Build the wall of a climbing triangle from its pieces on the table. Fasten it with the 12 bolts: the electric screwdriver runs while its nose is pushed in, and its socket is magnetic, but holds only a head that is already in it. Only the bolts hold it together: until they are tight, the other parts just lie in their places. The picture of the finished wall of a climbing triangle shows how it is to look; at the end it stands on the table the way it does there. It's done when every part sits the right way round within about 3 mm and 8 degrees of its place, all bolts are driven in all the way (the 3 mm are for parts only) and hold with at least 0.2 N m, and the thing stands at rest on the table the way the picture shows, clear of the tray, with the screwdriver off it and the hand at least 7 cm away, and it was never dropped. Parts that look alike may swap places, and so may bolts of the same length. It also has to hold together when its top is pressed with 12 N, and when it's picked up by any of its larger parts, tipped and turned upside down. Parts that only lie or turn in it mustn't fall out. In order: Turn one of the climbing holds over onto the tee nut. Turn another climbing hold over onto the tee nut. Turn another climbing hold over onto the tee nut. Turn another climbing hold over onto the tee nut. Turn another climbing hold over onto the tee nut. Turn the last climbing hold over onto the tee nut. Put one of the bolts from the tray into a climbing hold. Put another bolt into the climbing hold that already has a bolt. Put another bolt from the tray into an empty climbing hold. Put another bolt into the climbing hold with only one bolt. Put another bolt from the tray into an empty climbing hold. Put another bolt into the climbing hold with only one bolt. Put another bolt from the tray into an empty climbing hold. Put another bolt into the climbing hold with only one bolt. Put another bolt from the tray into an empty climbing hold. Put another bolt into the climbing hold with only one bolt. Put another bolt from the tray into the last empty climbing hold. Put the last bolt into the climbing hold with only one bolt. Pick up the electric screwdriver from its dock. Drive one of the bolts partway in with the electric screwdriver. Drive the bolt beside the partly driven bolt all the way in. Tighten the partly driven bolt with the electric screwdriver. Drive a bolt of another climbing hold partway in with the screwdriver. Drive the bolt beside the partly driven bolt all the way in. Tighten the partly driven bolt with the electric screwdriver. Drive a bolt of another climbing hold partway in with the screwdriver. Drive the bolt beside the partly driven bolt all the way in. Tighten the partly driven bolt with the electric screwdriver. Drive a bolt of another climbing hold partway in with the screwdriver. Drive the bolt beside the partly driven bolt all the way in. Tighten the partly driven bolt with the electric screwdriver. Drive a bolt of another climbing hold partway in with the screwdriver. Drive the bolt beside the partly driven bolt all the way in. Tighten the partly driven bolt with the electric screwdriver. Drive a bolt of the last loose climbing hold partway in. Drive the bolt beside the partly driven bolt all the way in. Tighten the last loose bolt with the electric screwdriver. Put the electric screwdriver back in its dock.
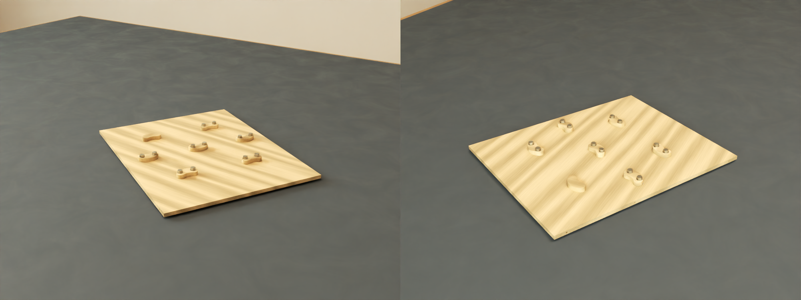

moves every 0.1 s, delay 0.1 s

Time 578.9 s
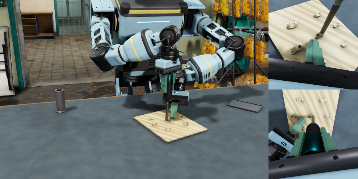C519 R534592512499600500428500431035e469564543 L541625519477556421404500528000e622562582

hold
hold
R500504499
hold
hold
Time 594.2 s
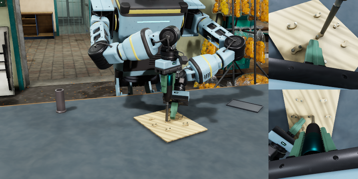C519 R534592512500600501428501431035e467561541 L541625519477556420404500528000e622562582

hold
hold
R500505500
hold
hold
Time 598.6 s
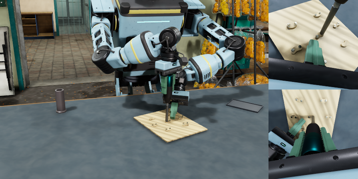C519 R534593512500600501428501431035e471567544 L541625519477556420404500528000e622562582

hold
hold
hold
hold
hold
hold
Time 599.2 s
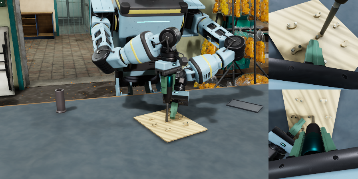C519 R534593512500600501428501431035e471567544 L541625519477556420404500528000e622562582

hold
hold
hold
hold
hold
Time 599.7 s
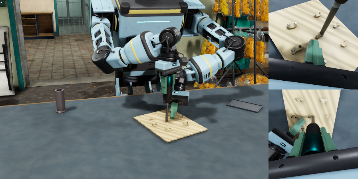C519 R534593512500600501428501431035e471567544 L541625519477556420404500528000e622562582

hold
hold
hold
hold
hold
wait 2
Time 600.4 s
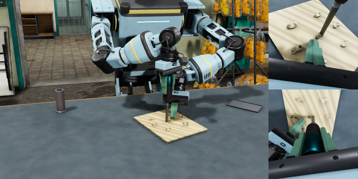C519 R534593512500600501428501431035e471567544 L541625519477556420404500528000e622562582

hold
hold
hold
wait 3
R500503499
R500500499
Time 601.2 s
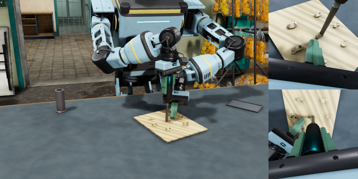C519 R534593512500600501428501431035e471567544 L541625519477556420404500528000e622562582

R500497499e497495497
R500493499e495490495
R501487499e497486494 L501506501
R504481498e501480493
R508482496e505477493
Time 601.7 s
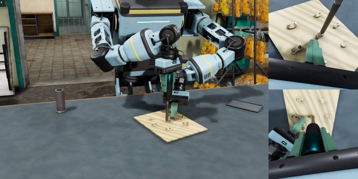C519 R534589512500600501428501431035e470561542 L541625519477556421404500528000e622562582

R513481491e510473493
R517484489e514472494 L501507501
R519491488e517475497
R520499487499500500500e518479500
R518507487e517484501
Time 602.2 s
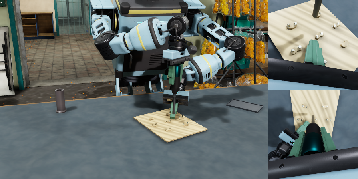C519 R541582507500600501428501431035e476550539 L541625519477556420404500528000e622562582

R515512490e514490502
R511511492
R507508494 L501506501
R504505497
hold
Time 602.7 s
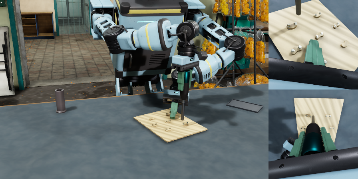C519 R549587502500600500428500431035e484545541 L541625519477556421404500528000e622562582

hold
hold
hold
hold
hold
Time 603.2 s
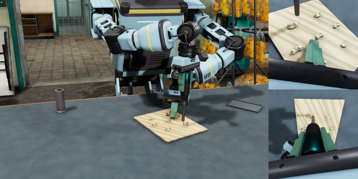C519 R549587502500600500428500431035e484545541 L541625519477556421404500528000e621562582

hold
hold
hold
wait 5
R501501501
R502502503
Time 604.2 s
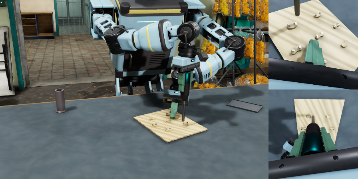C519 R549587502500600500428500431035e484545541 L541625519477556421404500528000e621562582

R502503505
R502504506
R501503505
R501502503
R501501501
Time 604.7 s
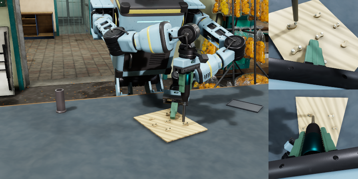C519 R550589505500600500428500431035e483547541 L541625519477556421404500528000e622562582

R501502500
R500502499
R500502499
R500502500
R500502500
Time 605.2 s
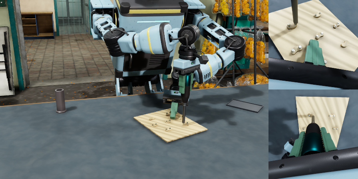C519 R550590505500600500428500431035e483548541 L541625519477556421404500528000e621562582

hold
hold
hold
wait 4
R501499499
hold
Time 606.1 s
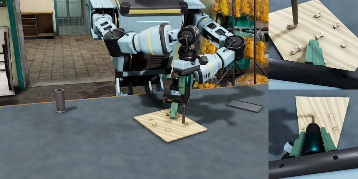C519 R550591505500600500428500431035e483548541 L541625519477556421404500528000e621562582

R502499499
R502500499
hold
hold
hold
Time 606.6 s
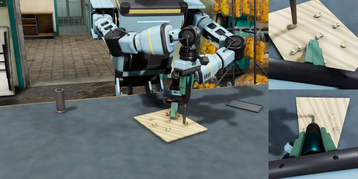C519 R551591505500600500428500431035e484548541 L541625519477556421404500528000e621562582

hold
R500499499e503506502
hold
R500501500
R500501500
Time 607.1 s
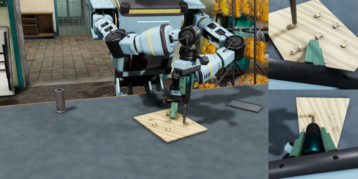C519 R551591505500600500428500431035e485550542 L541625519477556421404500528000e622562582

R500503500
R500505499
hold
L501507501
R500504499
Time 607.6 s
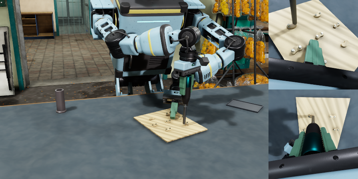C519 R551591505500600500428500431035e485550542 L541625519477556421404500528000e621562582

hold
R500505499 L501506501
hold
hold
hold
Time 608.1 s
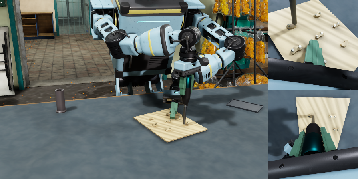C519 R551592505500600500428500431035e485550542 L541625519477556421404500528000e622562582

hold
hold
R500505499
hold
hold
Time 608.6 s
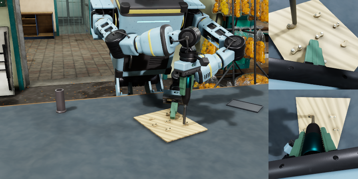C519 R551592505500600500428500431035e485550542 L541625519477556421404500528000e622562582

hold
hold
Re508520508
hold
hold
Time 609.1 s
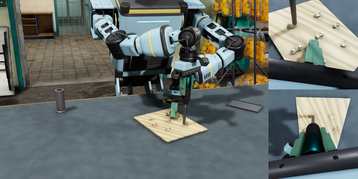C519 R551592505499600500428500431035e487555544 L541625519477556421404500528000e622562582

hold
R500502499
R500499499
R500496499
R501492499
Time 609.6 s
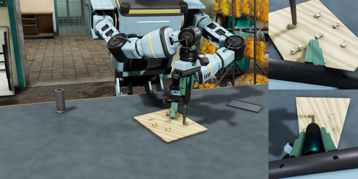C519 R551592505500600500428500431035e487554544 L541625519477556421404500528000e622562582

R503488499 L501507501
R505489499
R504494498 L501506501
R503497498
hold
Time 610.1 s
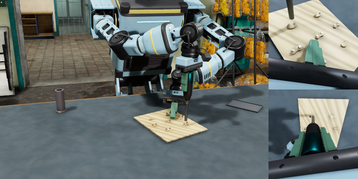C519 R552588504500600500428500431035e489552544 L541625519477556421404500528000e622562582

hold
hold
hold
hold
hold
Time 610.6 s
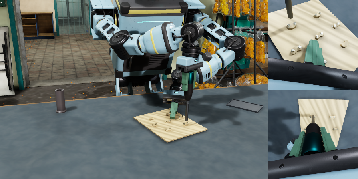C519 R553587504500600500428500431035e490551544 L541625519477556421404500528000e622562582

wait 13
R500500501
R502502503
R503503505
R503503506
R502503505
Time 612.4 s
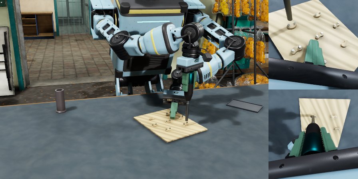C519 R553588505500600500428500431035e490552544 L541625519477556421404500528000e622562582

R502502503
R501501501
R501501500
R500502500
R500502500
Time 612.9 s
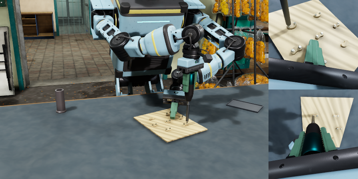C519 R554589507500600500428500431035e490553545 L541625519477556421404500528000e622562582

R500502499
R500502499
hold
hold
hold
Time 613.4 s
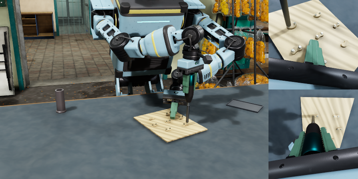C519 R554590507500600500428500431035e490554545 L541625519477556421404500528000e622562582

hold
hold
Re507510507
hold
hold
R500501500
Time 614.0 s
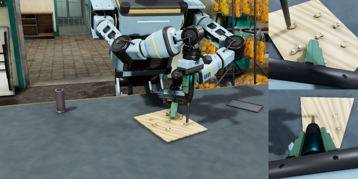C519 R554591507500600500428500431035e491557547 L541625519477556421404500528000e621562582

R500502499
R501503499
R501504499 L501507501
hold
hold
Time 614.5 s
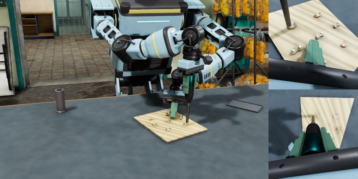C519 R554591507499600500428500431035e492556547 L541625519477556420404500528000e621562582

hold
R500504500
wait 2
L501506501
R500503499
hold
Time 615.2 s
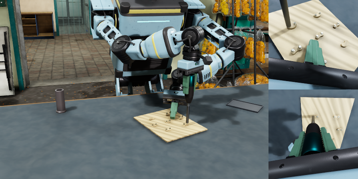C519 R554591507500600500428500431035e492557547 L541625519477556421404500528000e621562582

R500504499
hold
hold
hold
hold
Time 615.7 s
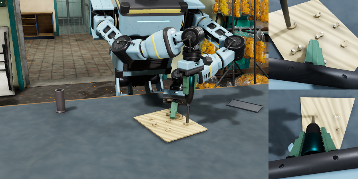C519 R554592507500600500428500431035e492557547 L541625519477556421404500528000e621562582

hold
Re508511507
hold
R500504500
hold
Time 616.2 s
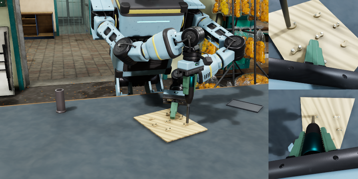C519 R554592507500600500428500431035e494559548 L541625519477556421404500528000e622562582

R499504500
L501507501
R500505500
hold
hold
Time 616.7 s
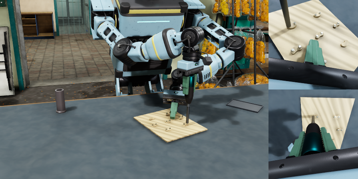C519 R554592507500600500428500431035e493560548 L541625519477556420404500528000e622562582

hold
R499504499
hold
R500505499
hold
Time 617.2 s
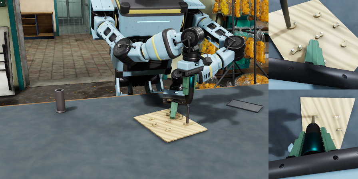C519 R554592507500600500428500431035e493560549 L541625519477556420404500528000e622562582

R500504500
hold
hold
hold
R499505499
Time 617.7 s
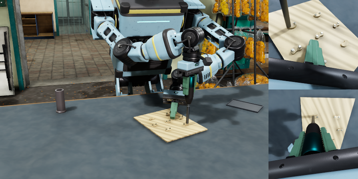C519 R554592507500600500428500431035e493560549 L541625519477556420404500528000e622562582

hold
hold
hold
R500505500
hold
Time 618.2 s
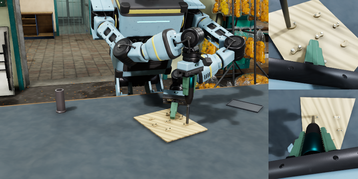C519 R554592507500600500428500431035e493560549 L541625519477556420404500528000e622562582

hold
hold
hold
R500505499
hold
